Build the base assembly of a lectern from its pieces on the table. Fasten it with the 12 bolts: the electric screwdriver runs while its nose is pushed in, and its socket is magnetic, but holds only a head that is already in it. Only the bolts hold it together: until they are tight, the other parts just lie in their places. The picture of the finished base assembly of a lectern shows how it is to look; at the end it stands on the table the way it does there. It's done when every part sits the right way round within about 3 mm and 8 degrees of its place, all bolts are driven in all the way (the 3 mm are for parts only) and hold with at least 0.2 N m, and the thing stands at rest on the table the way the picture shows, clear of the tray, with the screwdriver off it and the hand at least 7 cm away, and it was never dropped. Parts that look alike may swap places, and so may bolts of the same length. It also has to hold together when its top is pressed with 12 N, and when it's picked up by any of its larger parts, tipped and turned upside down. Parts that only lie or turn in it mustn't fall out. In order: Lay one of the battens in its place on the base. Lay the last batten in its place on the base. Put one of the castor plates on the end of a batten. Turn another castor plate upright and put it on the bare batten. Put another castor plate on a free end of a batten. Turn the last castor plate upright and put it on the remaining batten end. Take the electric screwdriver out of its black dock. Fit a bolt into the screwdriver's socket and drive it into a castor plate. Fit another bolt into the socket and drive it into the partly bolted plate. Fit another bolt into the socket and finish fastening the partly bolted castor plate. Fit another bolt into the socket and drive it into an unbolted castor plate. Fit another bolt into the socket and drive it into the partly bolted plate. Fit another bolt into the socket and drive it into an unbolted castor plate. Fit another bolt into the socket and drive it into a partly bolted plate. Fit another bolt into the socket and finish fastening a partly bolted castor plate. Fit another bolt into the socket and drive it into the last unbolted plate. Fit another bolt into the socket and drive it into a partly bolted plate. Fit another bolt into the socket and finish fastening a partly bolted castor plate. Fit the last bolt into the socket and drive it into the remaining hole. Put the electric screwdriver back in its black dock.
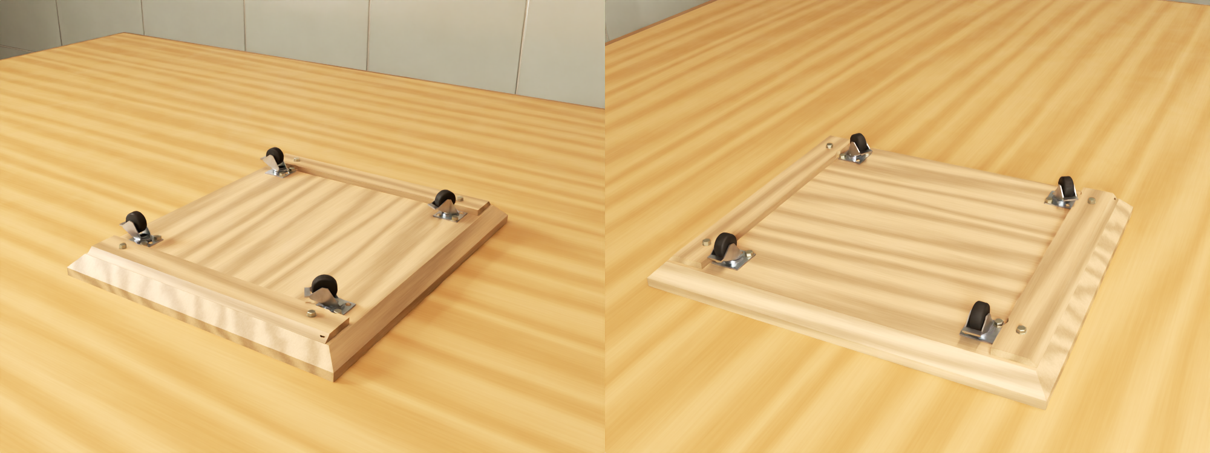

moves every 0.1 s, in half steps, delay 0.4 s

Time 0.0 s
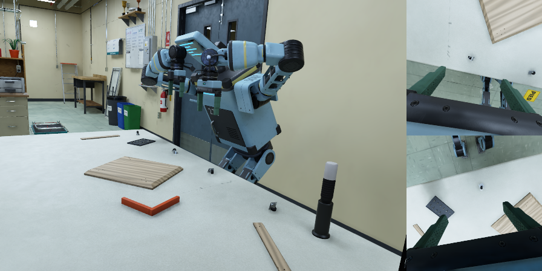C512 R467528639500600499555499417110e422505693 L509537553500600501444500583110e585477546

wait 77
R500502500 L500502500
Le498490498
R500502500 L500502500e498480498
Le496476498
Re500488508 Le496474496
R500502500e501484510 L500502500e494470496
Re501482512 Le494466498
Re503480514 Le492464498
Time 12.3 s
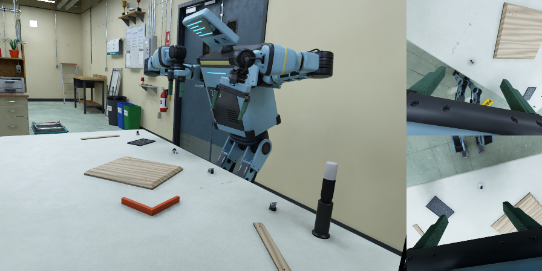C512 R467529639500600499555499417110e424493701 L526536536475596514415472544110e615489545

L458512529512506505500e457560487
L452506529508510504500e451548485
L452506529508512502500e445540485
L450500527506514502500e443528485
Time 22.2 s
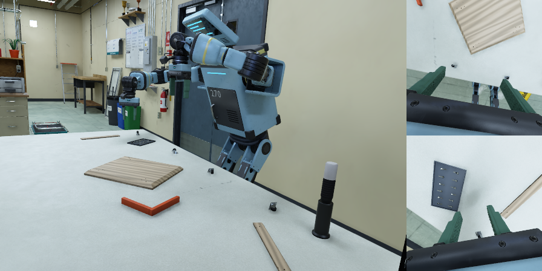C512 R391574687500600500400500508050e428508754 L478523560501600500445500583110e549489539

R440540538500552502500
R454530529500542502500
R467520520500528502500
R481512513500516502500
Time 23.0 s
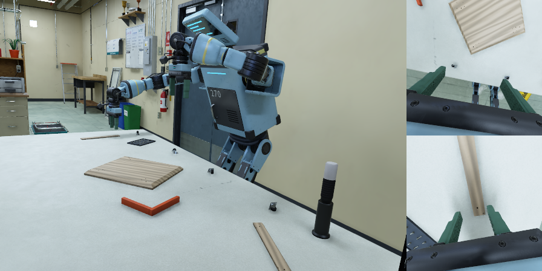C512 R366591704500600500434500575050e426516746 L478523560501600500445500583110e549489539

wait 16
R500500500500500500494
R498504498
R498508498
R498518496
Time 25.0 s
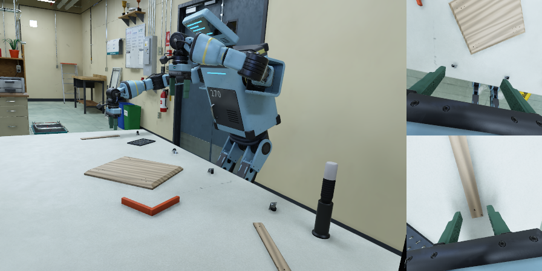C512 R365591704500600500435500576050e426516746 L478523560501600500445500583110e549489539

R496528496
R494532498
R496530498
R496526498
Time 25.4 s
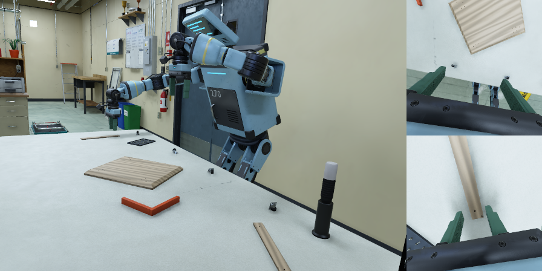C512 R365593704500600500435500576044e426517745 L478523560501600500445500583110e549489539

R498522498
R500520500
R502518500
R500512500
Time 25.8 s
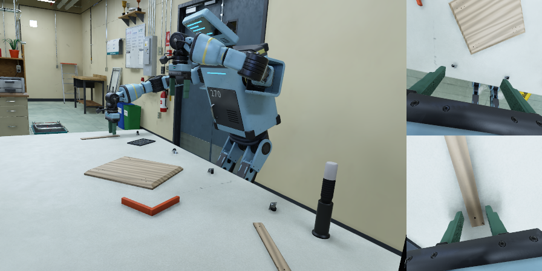C512 R364600703500600500435500576044e426520741 L477523560501600500445500583110e549489539

R500508500
hold
hold
R500506500500498500460
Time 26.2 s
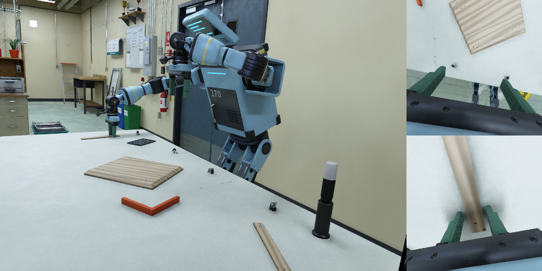C512 R364603703500600500435500576044e426522740 L478523560501600500445500583110e549489539

R500506500500498500460
R500506500500500500460
R502506500500500500490
R502506500500500500490
R502506500500500500490
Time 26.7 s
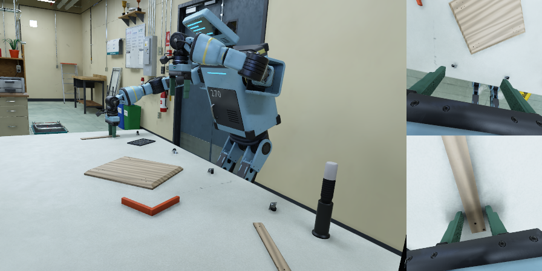C512 R364603703500600500434500576035e426522739 L478523560501600501445500583110e549489539

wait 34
R502504498
R502496498 L498498502
R504484496 L496498504504498500460
R508468494500502496500 L495502510512496501460
R517460483498504492500 L491512517520494503460
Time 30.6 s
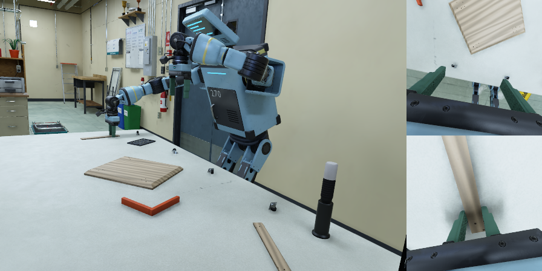C512 R364603703500600500435500576030e426522740 L478523560501600500445500583110e549489539

R534460466493506484500 L483524521528490502460e502518498
R549464449491510477500 L480532527534488504472
R564468432488514471500e495492488 L476538533536488506500
R573470421484514467500 L474540536538488506500
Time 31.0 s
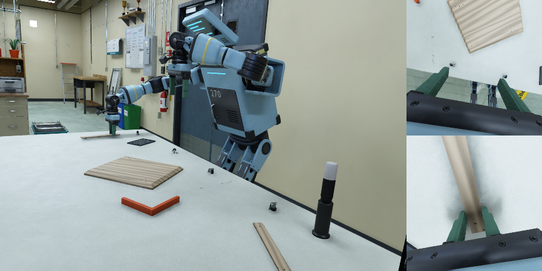C512 R365598702502600500435501576030e426519742 L477523562500600506443495582083e548490538

R575470421482514465500 L474542536541486508500
R575470421482516465500 L476542533541486510500
R577470419482516465500 L476538533539486510500
R577470417480516465500 L476536531539486510500
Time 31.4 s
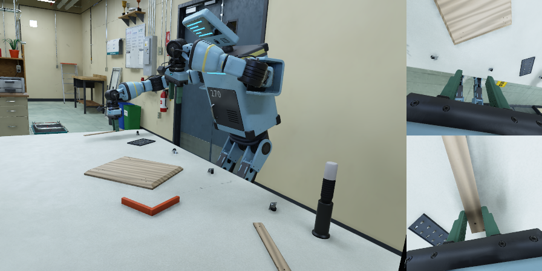C512 R377591690519598491444518581030e425517740 L472530568495595531437473573048e549498538

R573472417478516467500 L476538531539486512500
R569472420476516469500 L474538530539486514500
R569472420476516469500 L476536531539488514500
R569470420476516469500 L476534531539488514500e515552511
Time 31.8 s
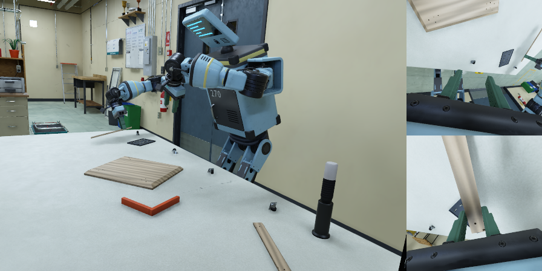C512 R394584672541588475461542582030e426520738 L466539576485581557433449554048e551509538

R569468420474516469500 L476534530537486516500
R569466420472516472500e510526499 L476536528537486518500
R571466422472516472500 L474536528537486518500
R569464422472516472500 L471534526535486518500
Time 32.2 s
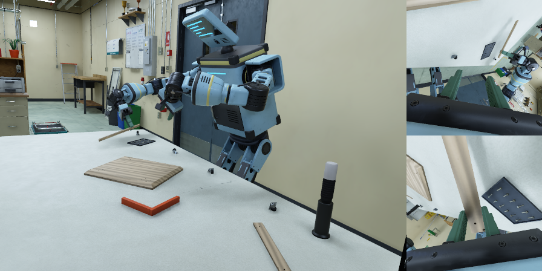C512 R410578655556570456483562577030e427526737 L461547583471559576435430529048e554521540

R565466422472516474500 L474534528535486518500
R563464420470516476500 L477532525533488518500
R563464420469516476500 L479528523529490516500
R560466424470516476500 L479522521521492513500
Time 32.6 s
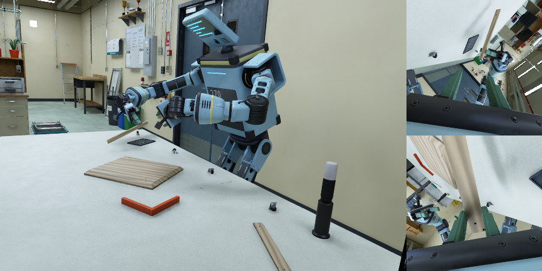C512 R425570637563546437507577563030e430532737 L455554589457531585443418501048e556535546

R552472435475514479500 L479516525513494509500
R543478447479512485500 L481508525508496506500
R530486464485508489500 L485502523e491518519
R519494479490504495500 L489498519
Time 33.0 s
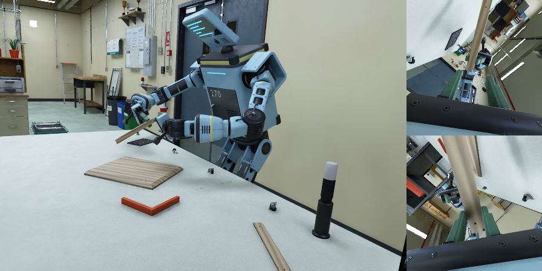C512 R440562620561519423529585543030e435543733 L450561594447505585455414477048e555548555

R508498492 L493498514
R502498498 L494498508
hold
hold
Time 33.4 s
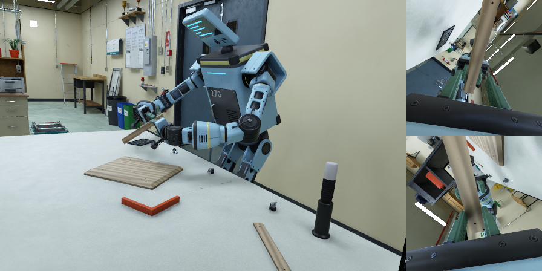C512 R448558610556502417541587529030e440550728 L446562599445499584458414472048e553552559

hold
hold
hold
hold
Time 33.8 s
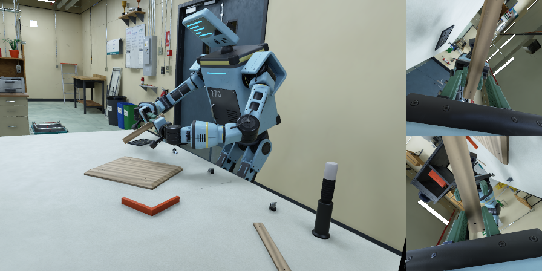C512 R448558609556500417541587528030e440550728 L445562600445499584458414472048e552552559

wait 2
B502503500
B504508500
B507513500
B509518500
B512522500
B513525500
B515528500
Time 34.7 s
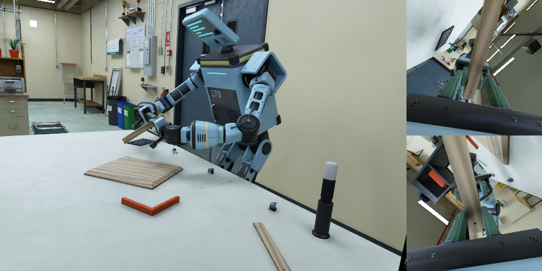C512 R449558606555500417541587528030e440550725 L446562597445499584458414472048e552552556

B517531500
B518534499
B518536499
B519537500
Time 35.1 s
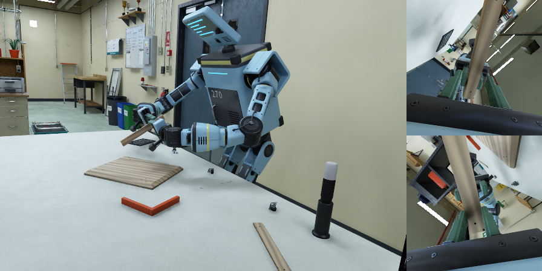C512 R450558594556500417541587528030e442550713 L447562585445499584458414472048e553552543

B520537500
B520536500
B519536500
B518535500
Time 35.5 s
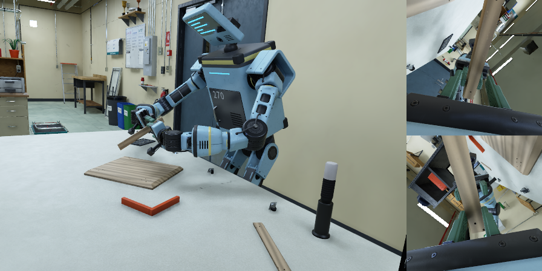C512 R452558576555500417541587528030e444550696 L449562568445499584458414472048e555552526

B517533500
B516531500
B515528500
B513524499
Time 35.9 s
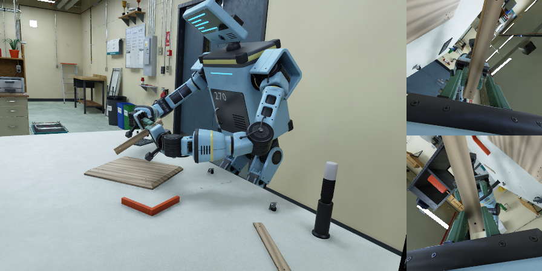C512 R453558558555500417541587528030e445550678 L450562550445499584458414472048e557552508

B511520500
B508516500
B506512500
R500500502 B504507500
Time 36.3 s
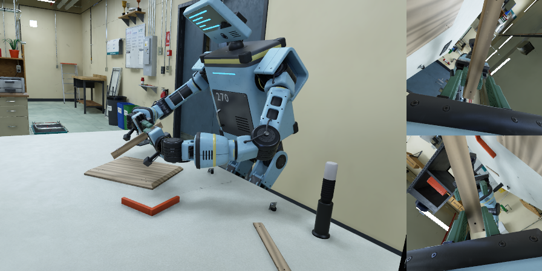C512 R455558544555500417541587528030e447550664 L451562536445499584458414472048e558552494

hold
hold
hold
hold
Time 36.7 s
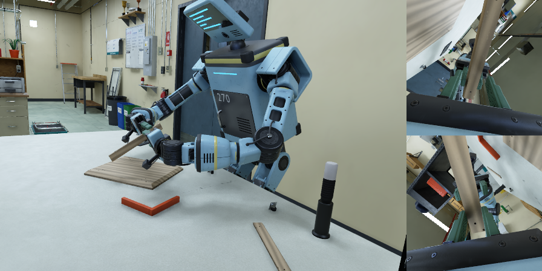C512 R455558538555500417541587528030e447550658 L452562529445499584458414472048e559552488

hold
hold
hold
hold
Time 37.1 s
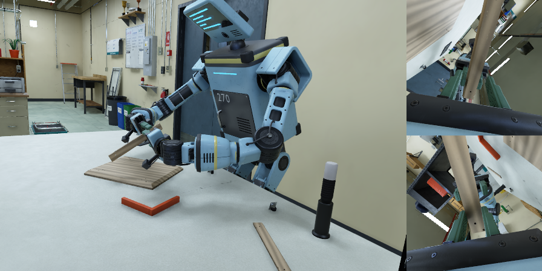C512 R455558539555500417541587528030e447550658 L452562530445499584458414472048e559552488

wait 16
L498500502500500500496
L494500506
L491498513
L487498519
L485500521
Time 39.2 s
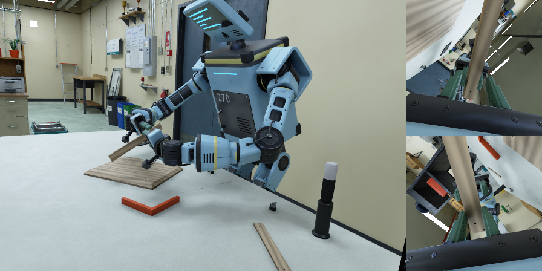C512 R455558538555500417541587528030e447550658 L452562530445499584458414472044e559552488

L485500519500500502500
L489500515
L493500510
hold
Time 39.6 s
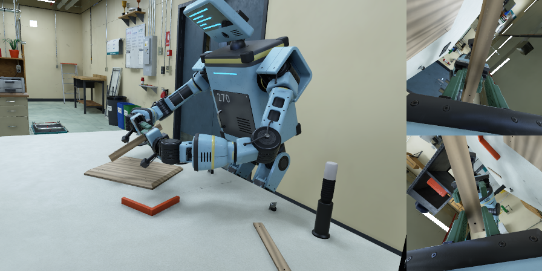C512 R455558538555500417541587528030e447550658 L449562533446499584458414472044e556553490

hold
L500500500500500500460
L500500500500500500460
L500500500500500500465
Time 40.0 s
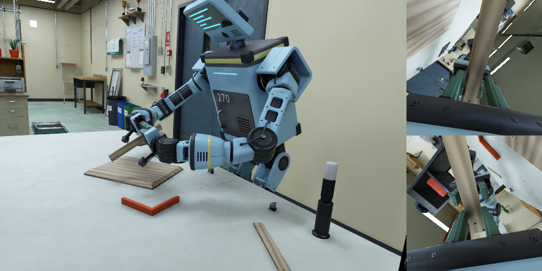C512 R455558538555500417541587528030e447550658 L447562536445499584459413472044e554554491

hold
hold
hold
hold
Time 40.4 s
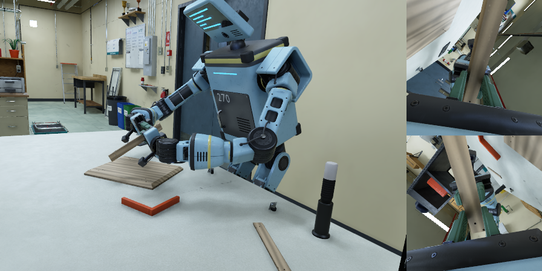C512 R455558538555500417541587527030e447550658 L447562536446499584459413472030e554554491

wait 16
R500500500500500500518
hold
hold
R500500500
hold
R496500506
R489500517
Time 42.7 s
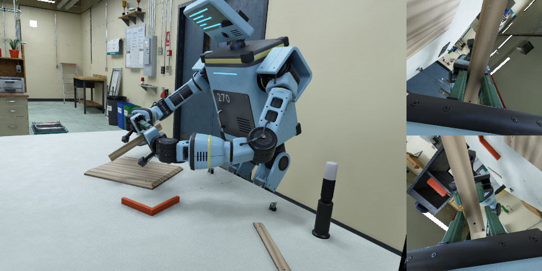C512 R455558538555500417541587527048e447550658 L447562536445499584459413472030e554554491

R482498529 L502502498
R476496539 L506502492498500498500
R469494546 L511506487494498494500
R465492552 L511512489487498491500
R463490556 L510522499475500483500
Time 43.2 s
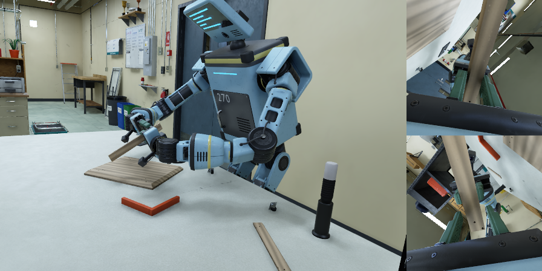C512 R454558541555500417541587527048e447550660 L447562536445499584459413472030e554554491

R463486556 L509532510465498476500
R463486554 L505540518454496471500e487430451
R467488550 L504544526448496465500
R474490540 L504544526446496461500
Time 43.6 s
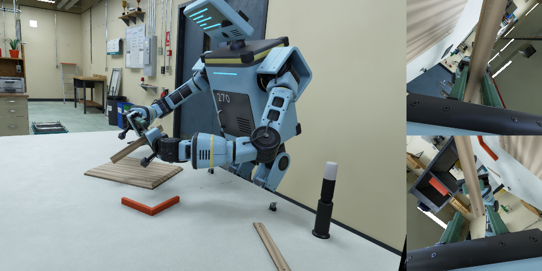C512 R447557551555500417541587528048e447547669 L450564534445508583454414478030e557550486

R484494527 L506544526446496461500
R493498514 L507544524446496461500
L507544522445496459500
R500498500 L507544522445496459500
